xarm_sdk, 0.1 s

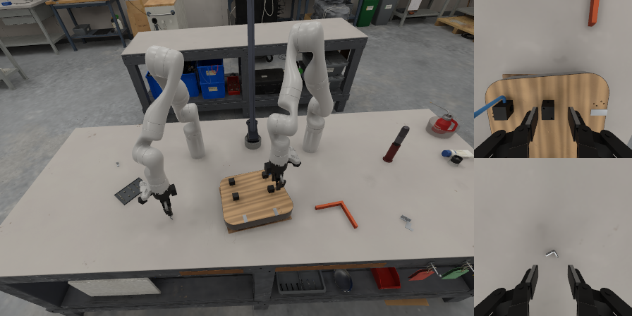R 477 -406 80, 2 -2 -100, -94 -34 -1, 46. L 410 72 137, 1 0 -100, 98 20 1, 46. Camera 1043 -77 929, -71 -2 -71, 2 100 -5
right.set_servo_cartesian([476.6, -405.7, 80.4, -179.2, -1.6, -69.9])
right.set_gripper_position(454)
left.set_servo_cartesian([410.3, 72.1, 137.0, 179.5, 0.0, 101.3])
left.set_gripper_position(455)

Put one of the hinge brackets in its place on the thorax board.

right.set_servo_cartesian([470.4, -407.0, 76.4, -179.3, -3.1, -55.4])
right.set_gripper_position(145)
left.set_servo_cartesian([422.8, 123.0, 134.0, 179.7, -0.1, 101.3])
left.set_gripper_position(454)
